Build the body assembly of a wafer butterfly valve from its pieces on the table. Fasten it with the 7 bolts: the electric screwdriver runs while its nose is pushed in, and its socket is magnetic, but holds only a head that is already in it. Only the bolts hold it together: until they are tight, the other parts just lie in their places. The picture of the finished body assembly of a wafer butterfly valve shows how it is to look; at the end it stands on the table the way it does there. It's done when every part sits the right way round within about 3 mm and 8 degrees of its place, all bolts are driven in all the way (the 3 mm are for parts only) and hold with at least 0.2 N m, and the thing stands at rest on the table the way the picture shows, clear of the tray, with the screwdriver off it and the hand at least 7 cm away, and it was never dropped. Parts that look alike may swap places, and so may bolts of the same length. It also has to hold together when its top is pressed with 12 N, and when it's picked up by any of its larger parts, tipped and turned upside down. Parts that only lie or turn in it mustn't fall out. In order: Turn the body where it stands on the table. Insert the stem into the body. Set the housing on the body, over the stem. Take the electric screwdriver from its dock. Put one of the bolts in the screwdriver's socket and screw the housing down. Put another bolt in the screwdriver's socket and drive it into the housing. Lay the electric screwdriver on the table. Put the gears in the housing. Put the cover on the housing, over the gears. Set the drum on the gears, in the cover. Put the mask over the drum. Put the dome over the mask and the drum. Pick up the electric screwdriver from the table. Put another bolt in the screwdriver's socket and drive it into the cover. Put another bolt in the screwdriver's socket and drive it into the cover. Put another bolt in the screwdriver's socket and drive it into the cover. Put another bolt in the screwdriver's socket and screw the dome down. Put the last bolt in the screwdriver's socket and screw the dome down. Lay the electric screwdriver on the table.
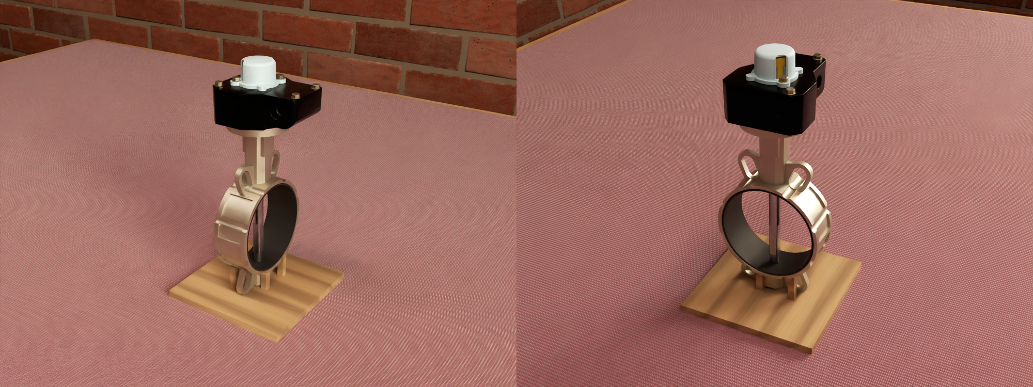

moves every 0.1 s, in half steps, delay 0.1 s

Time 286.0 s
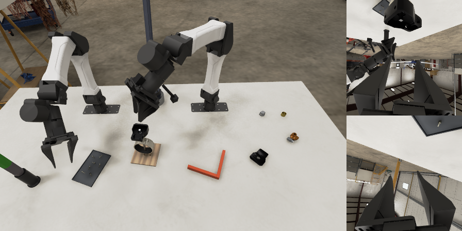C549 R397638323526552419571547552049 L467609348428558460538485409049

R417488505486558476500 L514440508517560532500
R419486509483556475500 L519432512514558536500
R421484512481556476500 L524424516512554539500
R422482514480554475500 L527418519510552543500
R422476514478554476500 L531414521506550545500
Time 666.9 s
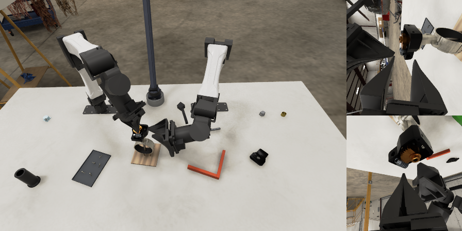C549 R470620342549576458560505580000 L476627345403523496524596483037

R498492504
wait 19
R499496505499498498500
R500504507502496499500
R501512509503492501500
R505512504502492499500
R508512502499494498500
R512512504499494498500
R511514507500494500500
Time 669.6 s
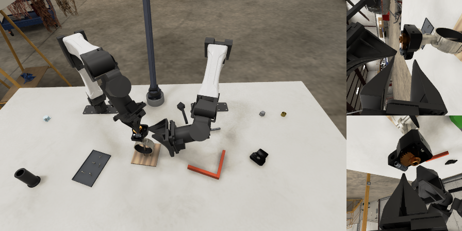C549 R470621343550577460558505581000 L476627345403523496524596483037

R509514507
R504516507503496501500
R502522511505496504500
R497528514509496507500
R494536517511496510500
R489546521514496512500
R483556526519496517500
R477566532523496519500
R471576538526496524500
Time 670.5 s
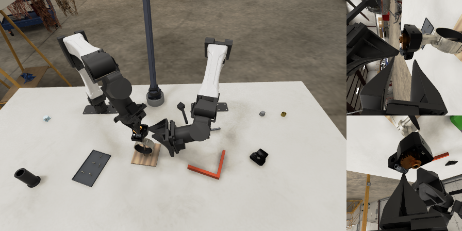C549 R470623344550577461558505582000 L476627345403523496524596483037

R466588544531498528500
R459598552536498532500
R454606555539498535500
R454606555540498536500
R454606555
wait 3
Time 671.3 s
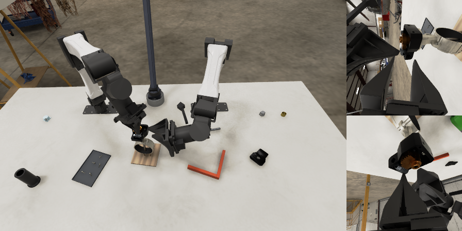C549 R470623344549578462557504582000 L476627345403523496524596483037

R453602554539500535500
R452598552
R452598552538502536500
R452596552
hold
R454596551
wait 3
R454594551
R462574541531500528500
R474550530524500521500
R483522519514500512500
R495498508508500505500
R499486503504500502500
R501480502501500502500
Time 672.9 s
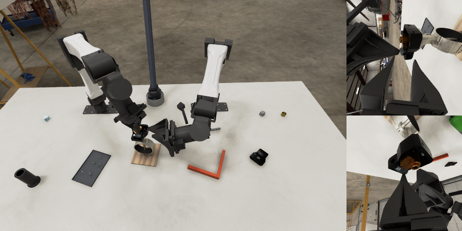C549 R470623344549578462557504582000 L476627345403523496524596483037

R504482500
hold
R503498498
hold
hold
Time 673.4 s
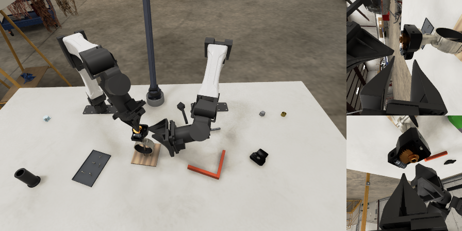C549 R470619344550577461557505582000 L476627345403523496524596483037

hold
hold
hold
hold
hold
hold
hold
hold
hold
hold
hold
hold
hold
hold
hold
hold
hold
hold
hold
hold
hold
hold
hold
hold
hold
hold
R503504501
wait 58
R502506499501498502500
R501510495501490502500
R502512492500482500500
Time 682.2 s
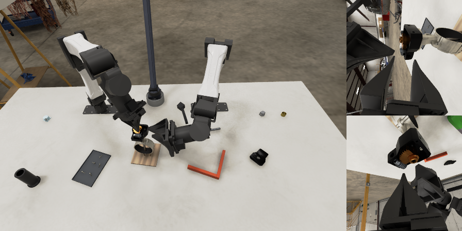C549 R470620344549578461557505582000 L476627345403523496524596483037

R506508490497474499500
R508504490497468499500
R506508494498466501500
R503512498499466503500
R504510500499464503500
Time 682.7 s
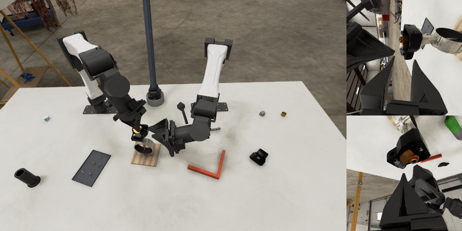C549 R470620343553577465549506587000 L476627346403523496524596483037

R504508500499464503500
R505506497498466501500
R506506494498468501500
R504508495500472500500
R503506498501478502500
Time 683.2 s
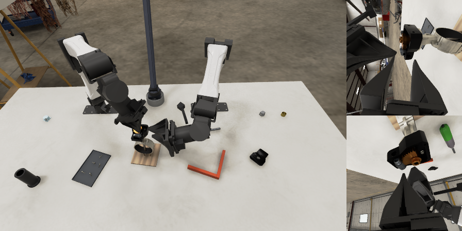C549 R471621343558577473533508594000 L476627345403523496524596483037

R503506498
R502504499
R502498499500494500500
R502494499499496498500
R502494499
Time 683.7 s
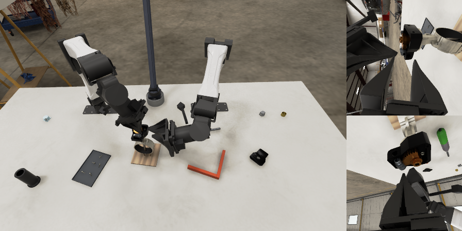C549 R471621343559577477526509596000 L476627346403523496524596483037

hold
hold
R502494499499498498500
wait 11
R501498497498498497500
R499502491497496495500
R499504491
R499508491498496497500
R499508494
R499506494
R500510496499496498500
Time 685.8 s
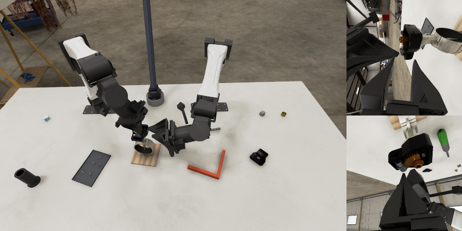C549 R471622343560577478525509596000 L476627346403523496524596483037

R496512498502498499500
R496514500503498501500
R492520502507498503500
R490522503
hold
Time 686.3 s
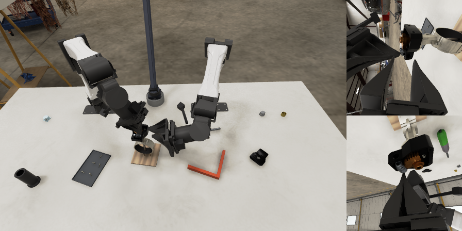C549 R472623343560577478524508597000 L476627345403523496524596483037

hold
R489522502
hold
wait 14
R487524505507500508500
R486530511511502510500
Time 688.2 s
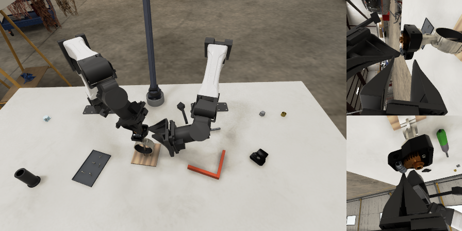C549 R472623343560577479524508597000 L476627345403523496524596483037

R481536516513502513500
R477546521516502516500
R474554523518504519500
R469562526523504523500
R465570530525504527500
R459578534529504529500
R455584538531504533500
R450592541535506535500
R446598546537506538500
R441606549541506541500
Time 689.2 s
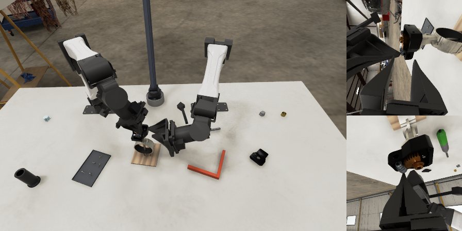C549 R472624343560577479524507597000 L476627345403523496524596483037

R440608552542506543500
R439608550
hold
hold
hold
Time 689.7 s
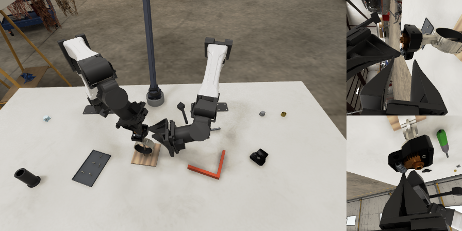C549 R471624343559578480524507597000 L476627345403523496523596483037

hold
R440606552
R441608554
R443608553
hold
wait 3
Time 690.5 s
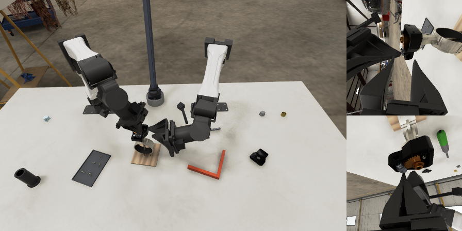C549 R471624344559578480524507597000 L476627346403523496523596483037

hold
hold
hold
hold
hold
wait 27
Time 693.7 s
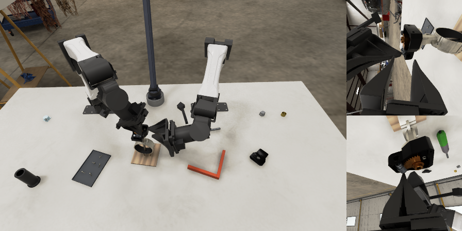C549 R471625344559578480524507597000 L476627346403523496523596483037

hold
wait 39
R444600550
R449602547539504537500
R454602548
R457602553539502535500
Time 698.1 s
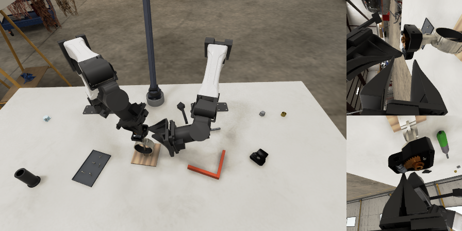C549 R472625344559578480524506597000 L476627346403523496523596483037

R454604560543502537500
R442610570548504541500
R430614570548506546500
R424614564547508547500
R421612554543508549500
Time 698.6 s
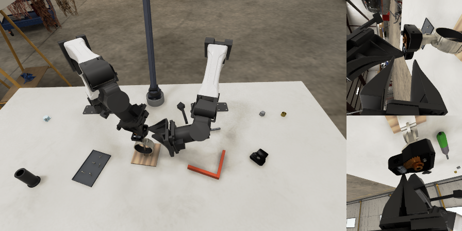C549 R472626344559579481523506597000 L476627345403523496523596483037

R424608545538510547500
R433606540536508544500
R444604536533506539500
R453600535530504535500
R463600539533502532500
R465600547536502532500
R461602556541502534500
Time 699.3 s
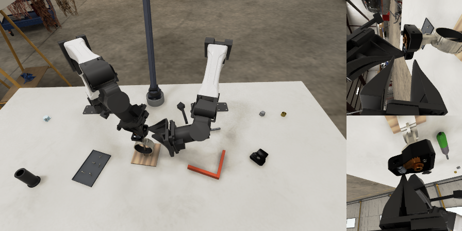C549 R471627344558579481524506597000 L476627346403523496523596483037

R451604562543502537500
R438608565546504542500
R429610564546506545500
R422610556543508549500
R420610550540510548500
R428608543537510546500
R438606537533508543500
R449604535531506537500
R457602537532504534500
R457604544535504535500
R453606549538504536500
R445608552540504539500
R442608551
R441608549
R442608551538506540500
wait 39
R446600546537504538500
R455588541534504533500
R460576535528504527500
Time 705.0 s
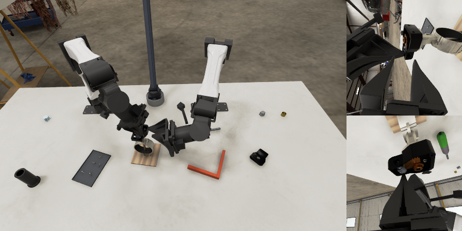C549 R472626344559579481524506597000 L476627346403523496523596483037

R469562530523502523500
R477550523517502518500
R483536519514502512500
R489524513510500508500
R495510508505500504500
R497504507503500501500
R499504505
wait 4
R497504507
R496498505504500502500
R498492504505500504500
R499484503
R501480502504500502500
R503486498
R500496500504500502500
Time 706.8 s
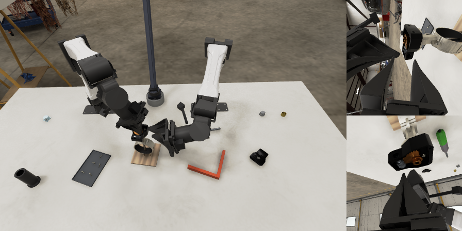C549 R472622343560577479524508597000 L476627346403523496523596483037

R501498502503500501500
R501496502500500500500
R501494502
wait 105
R498496501 L503500498502498499522
R492492502503498501500 L514504477505490497500
R484484505505498504500 L532510455512480493500
R481468511499498510500 L553514433518470491500
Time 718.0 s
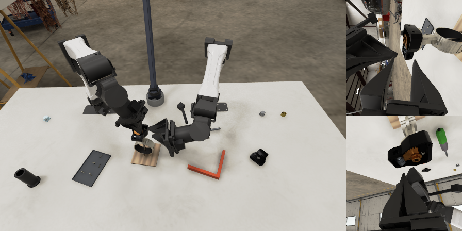C549 R472621343560577479524507597000 L476627345403523496524596483037

R485448518491500517540 L575520415522462489500
R488432531479504520540 L591524406526456489500
R492422542468510521540 L599530408530452487500
R507436547459510522540 L602532413532452488500
R512442547453512519533 L607532418535450488500
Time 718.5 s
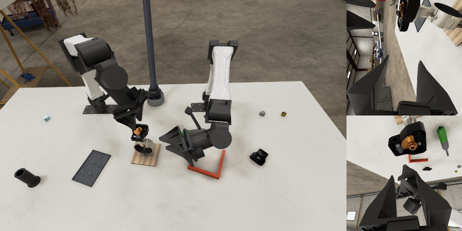C549 R472612346555579473523517596053 L490630333407529478530595498059

R508436544446514516500 L610532423536450490500
R501438544443516513500 L613534428536450490500
R501436544443518511500 L618534436537452492500
R499434549441518507500 L621534442538452494500
R495428559440518501500 L624536450538452494500
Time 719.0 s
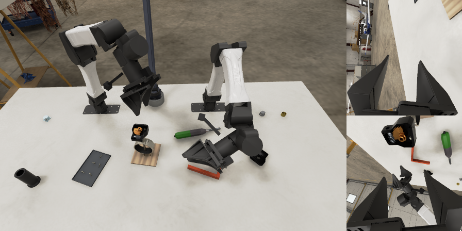C549 R476604358546575452520544588075 L509634321417538460531592522059

R486424567440516496500 L623536457541452494500
R476422573440514494500 L624536466541452494500
R467420573443514490500 L623536471542452496500
R459426564448514487500 L625536479543452498500
R454436551456514484500 L625538486543452498500
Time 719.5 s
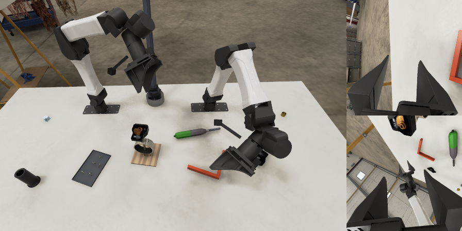C549 R476596372545560434519566573075 L528638315429547448526586544059

R453448535463514485500 L623538496544454499500
R458458523471514487500 L624538505543454502500
R469468514478512487500 L620538514544454504500
R477476509 L617538521544454504500
R484484505 L612538528545456506500
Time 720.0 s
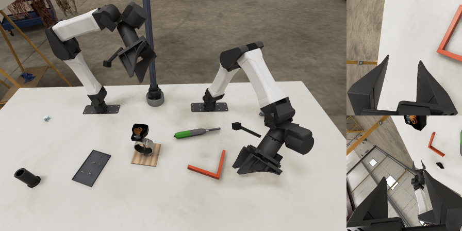C549 R469588381545543422524578557075 L552643315445559441509574566059

R488488503493506492500 L609538535545458506500
R491492501495504496500 L605536542546458507500
R495496499497502499500 L601536549547458509500
L598536555548458511500
L597536561548458511500
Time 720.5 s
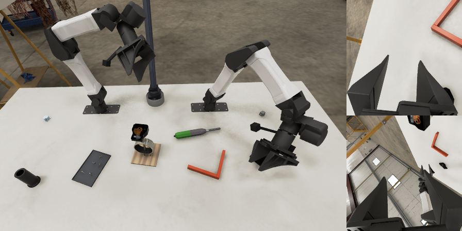C549 R468587381544541420526579555075 L570648321456570443489558581059

L593534566548458511500
L590534572548458513500
L585532575548460513500
L579532578547460516500
L574534581547460516500
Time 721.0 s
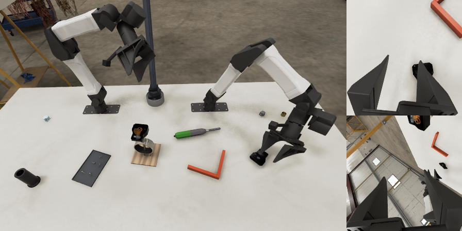C549 R468587381544541420526579555075 L586652332464580451466538586059

L565536585546462519500
L549548590548462522500
L533558590548464525500
L519562579543468525500
L510564564538474521500
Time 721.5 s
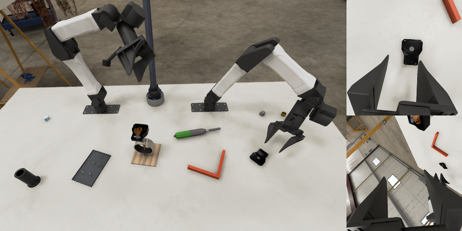C549 R468587381544541420526579555075 L596657344466585461447517583059

L501568541528482516500
L495566519520488509500
L486556504512494504500
L481548495508500502500
L484538496
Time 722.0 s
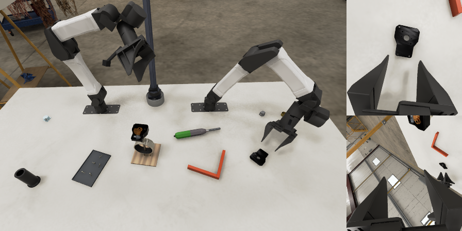C549 R468587381544541420526579555075 L597665351463587469438501578059

L489528497505500501500
L495514499503500501500
L502500499500498500500
L503496501
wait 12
L501500497
L492516495501500502500
L485532490505500504500
L482542490
L478548487
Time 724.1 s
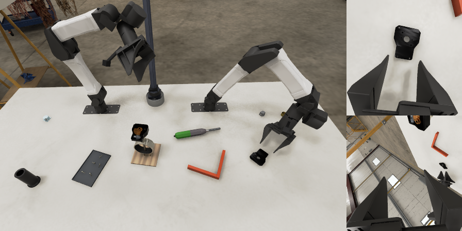C549 R468587381544541420526579555075 L596666350463587469438502579059

L476548487504498507500
L475544485501498506500
L480540486
L481536488
L484534489
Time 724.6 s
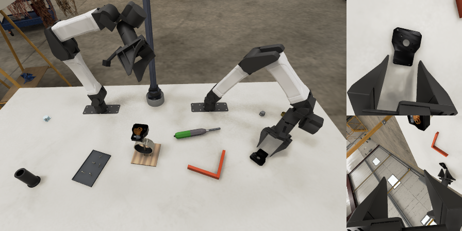C549 R468587381544541420526579555075 L593672348462588470438501579059

L485530490
L487526494501498506500
L488520496
L493508497500498504500
L499498498498500501500
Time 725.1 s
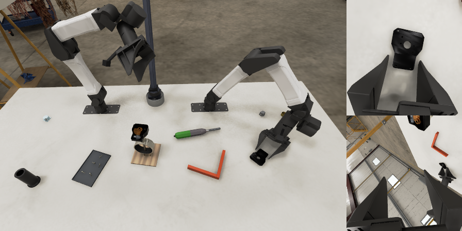C549 R468587381544541420526579555075 L593674347463588469438501578059

L501496497
hold
hold
hold
hold
hold
hold
hold
L498500497500500500500
L492504495
L490506494
hold
L493504497
L496500498500500500500
L497498499
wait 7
L499498498499500498493
hold
hold
L499498498500500500493
hold
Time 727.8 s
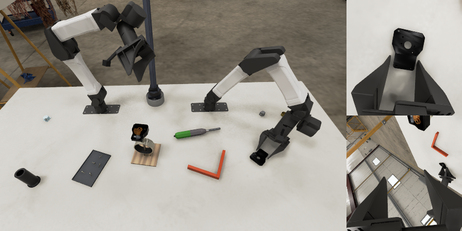C549 R468587381544541420526579555075 L593674347463588469438502578052

L497498499500500500493
hold
L499498498499500498493
hold
hold
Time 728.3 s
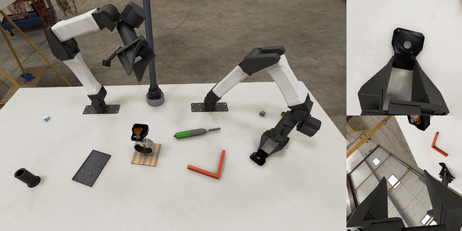C549 R468587381544541420526579555075 L593674347463588469438502578040

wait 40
L499494498
R497498499 L501470497
R500496500499500498500 L502442496496500498500
L495416487495502499500
R499498498 L484392473489504497500
L465374453483510491500
L443370439479518489500
R500498500 L429384433475520489500
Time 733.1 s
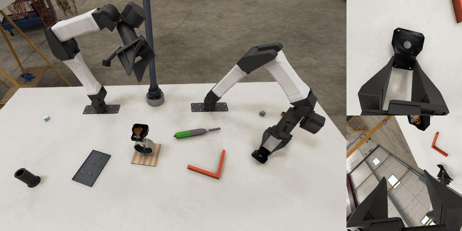C549 R468587381544541420526579555075 L592668346463588469438502579040

L431400434473520490500
L440414438473516490500
L444422441473516490500
L423426441472520491500
L398424438467524492500
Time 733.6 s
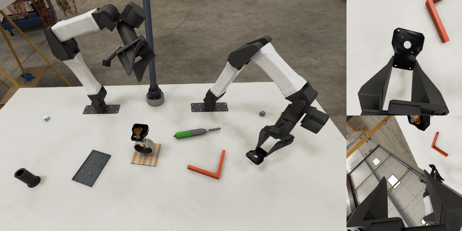C549 R468587381544541420526579555075 L581654337465587465449514585040

L378416436460530491500
L363410435456534493500
L358414445456534496500
L355418452457536498500
L353422464456536501500
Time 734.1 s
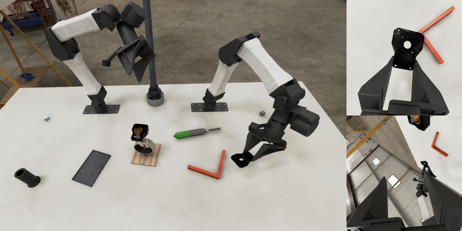C549 R468587381544541420526579555075 L561642326463582457469532589040

L348420476457536502500
L347418489459536506500
L347416501460538507500
L350416515461538509500
L353418527462538511500
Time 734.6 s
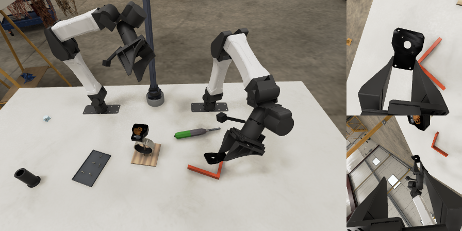C549 R468587381544541420526579555075 L534632322454574451490551586040

L357420541464538514500
L359420552467540515500
L361418564468540517500
L366420576471542517500
L371422589474542518500
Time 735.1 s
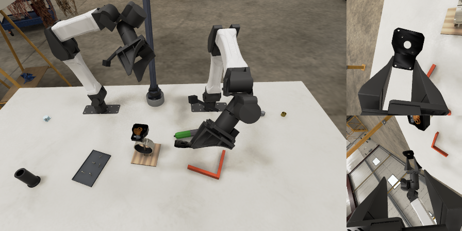C549 R468587381544541420526579555075 L509621328439563451507565576040

L377426599476542519500
L386428605478540518500
R501498497 L395432609481540518500
R504502484 L410436607482536517500
R509508469498498497500 L427440597485532518500
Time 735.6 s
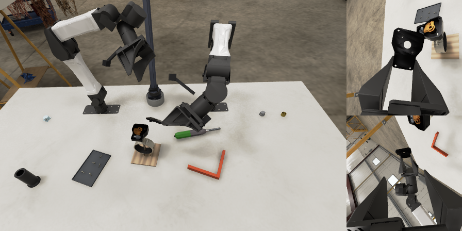C549 R468587381544541420526580555075 L488610344424552461520575563040

R520522460498498501500 L449450582487526517500
R528536458500498504500 L465460565490520515500
R530534468500496504500 L476470549493514511500
R531526477 L481476539494510510500
R527524484 L487480529495508508500
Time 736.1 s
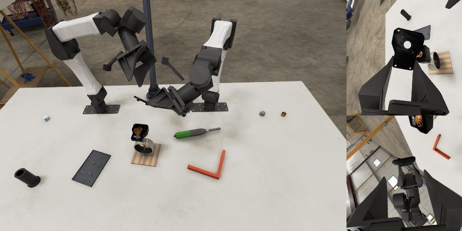C549 R468589376542541419526580554075 L478603357416545469523581554040

hold
R512506493500498500500 L496488509498504504500
R502498496499500498500 L498490501499500503500
R499496498 L500490500
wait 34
R501498495
R509508488498500501500
R518516475497498502500
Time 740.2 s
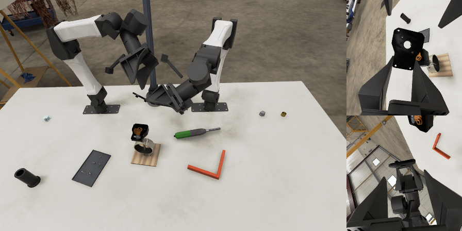C549 R470591374543541420525580554075 L477601359415544470523582553040

R523520468
R526526461
R529528462498498504500
R530528464
R527526467
